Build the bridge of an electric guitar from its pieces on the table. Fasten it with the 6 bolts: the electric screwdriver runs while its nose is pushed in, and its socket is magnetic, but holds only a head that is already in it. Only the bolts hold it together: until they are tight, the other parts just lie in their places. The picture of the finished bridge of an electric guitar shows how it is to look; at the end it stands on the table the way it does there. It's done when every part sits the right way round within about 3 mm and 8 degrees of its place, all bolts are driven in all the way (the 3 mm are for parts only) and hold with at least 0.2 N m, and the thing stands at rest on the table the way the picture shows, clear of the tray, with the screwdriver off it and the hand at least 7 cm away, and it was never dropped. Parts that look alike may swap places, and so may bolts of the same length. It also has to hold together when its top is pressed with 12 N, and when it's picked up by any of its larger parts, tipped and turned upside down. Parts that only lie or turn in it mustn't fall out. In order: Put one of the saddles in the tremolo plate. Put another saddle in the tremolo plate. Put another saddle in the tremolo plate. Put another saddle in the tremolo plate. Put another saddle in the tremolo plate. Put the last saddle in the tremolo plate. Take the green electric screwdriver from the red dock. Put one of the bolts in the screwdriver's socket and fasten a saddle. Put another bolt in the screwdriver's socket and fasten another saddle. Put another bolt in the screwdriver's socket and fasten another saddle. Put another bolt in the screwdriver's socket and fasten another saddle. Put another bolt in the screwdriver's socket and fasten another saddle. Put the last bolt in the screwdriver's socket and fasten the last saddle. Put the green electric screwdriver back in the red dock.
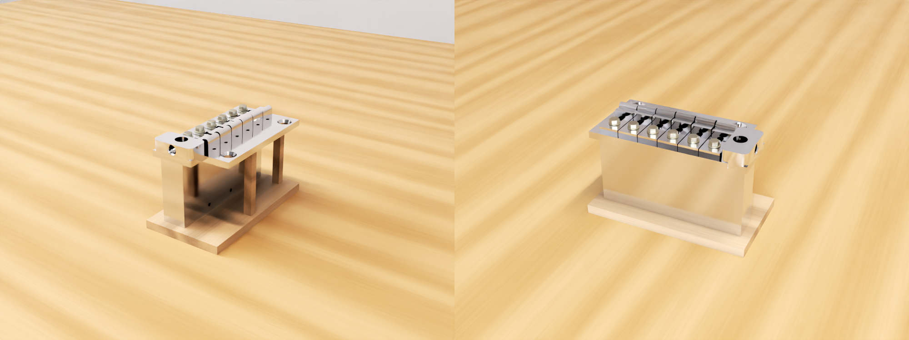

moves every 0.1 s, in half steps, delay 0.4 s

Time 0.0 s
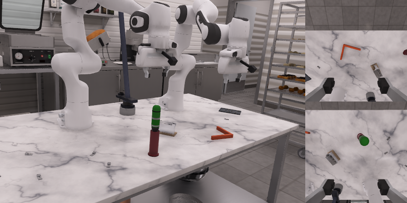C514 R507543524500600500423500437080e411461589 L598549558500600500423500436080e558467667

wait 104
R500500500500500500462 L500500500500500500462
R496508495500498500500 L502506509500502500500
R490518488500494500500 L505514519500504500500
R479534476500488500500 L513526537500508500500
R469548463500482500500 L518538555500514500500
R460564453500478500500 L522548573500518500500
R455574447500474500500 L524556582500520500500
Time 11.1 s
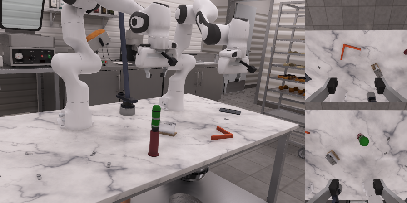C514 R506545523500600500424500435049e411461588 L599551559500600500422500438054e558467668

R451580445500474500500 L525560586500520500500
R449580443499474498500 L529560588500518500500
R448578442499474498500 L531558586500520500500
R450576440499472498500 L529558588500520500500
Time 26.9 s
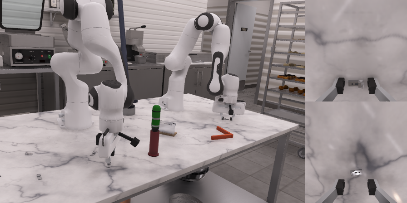C514 R468618478500600500490500401042e430478538 L627625651500600500400500510042e586475671

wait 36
R500496500 L500496500
R500488500 L500486500
R498478501 L497472497500502500500
R495464507500502500500 L488458486500506500500
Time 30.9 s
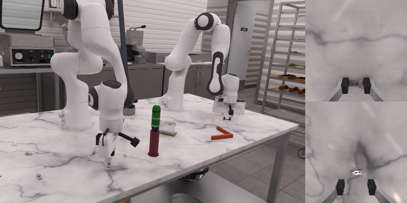C514 R468618478500600500490500401042e430478538 L627625651500600500400500510027e586475671

R486460517500506500500 L478454471500514500500
R472470532498510501500 L463458450500526500500
R455492549501516502500 L450470438501532502500
R445508559501520502500 L443480430502536499500
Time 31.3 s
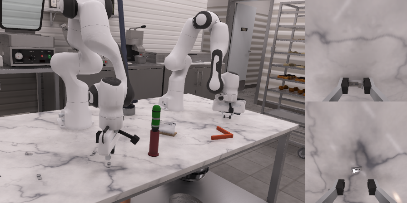C514 R467613479500600500489500401042e428475542 L626620650500600500401500511027e580472674

R441516560500522500500 L441486430500536500500
R447522555500520500500 L438486429498536501500
R456524545500516500500 L438486432498536501500
R470524533501512502500 L434490438500538500500
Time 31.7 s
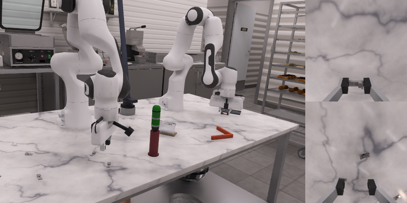C514 R460610487500600500480500402042e425471548 L618614640500600500405500530027e572468675

R480522520501508502500 L433492442500536500500
R489518509 L431492443498536501500
R495514504 L428490446498536501500
R500506500 L425488451500536500500
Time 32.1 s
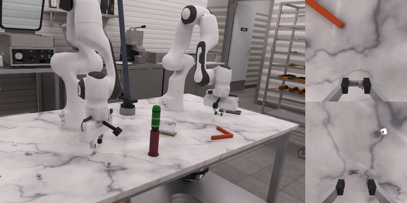C514 R449615498500600500466500406042e423469550 L603611623501600500418500558027e565466673

L423490455500538500500
R500500500 L424492459500538503500
L422492461500536503500
L424490459500536500500
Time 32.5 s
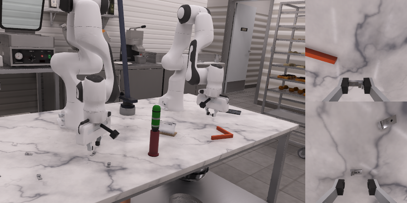C514 R448618499500600500464500407042e424470548 L590609613501600500434500575027e561466672

L424490457500536500500
L424490454498536501500
L424490454498536501500
L427490451500536500500
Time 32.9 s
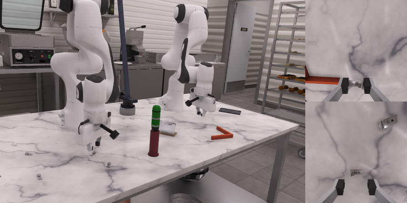C514 R448618499500600500465500406042e424470548 L573607604500600500457500591027e557466671

L429490447500536500500
L431490446498536501500
L431492446498536501500
L432494445498536501500
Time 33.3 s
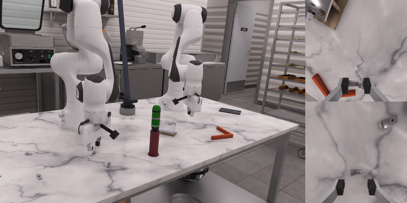C514 R448618499500600500465500406042e424470548 L557605594500600500484500599027e553466668

L436496446500534500500e489516465
L446500451500528500500
L454508461498522501500
L467520476498516501500
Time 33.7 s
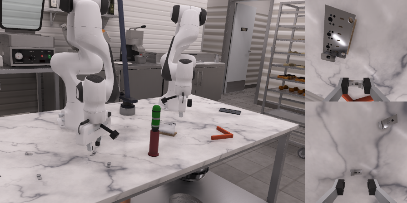C514 R448618499500600500465500406042e424470548 L542603582500600500511500599027e552468663

L478526487498512501500
L489524493
L497516497
hold
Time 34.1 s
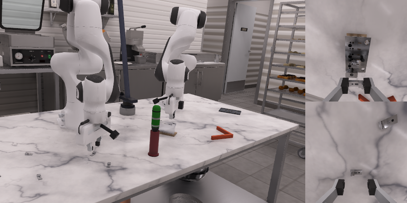C514 R448618499500600500465500406042e424470548 L531604573500600500531500595027e550472655

L501502502
hold
hold
hold
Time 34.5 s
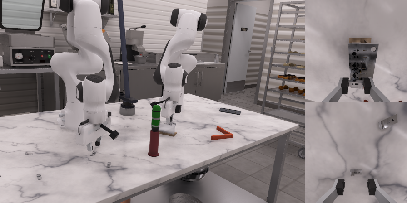C514 R448618499500600500465500406042e424470548 L529608571500600500534500594027e550475650

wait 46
R494502502 L503502500
R488504505 L504504502
R485510507 L503506503
R487518506 L501508502
R491524502 L500508500
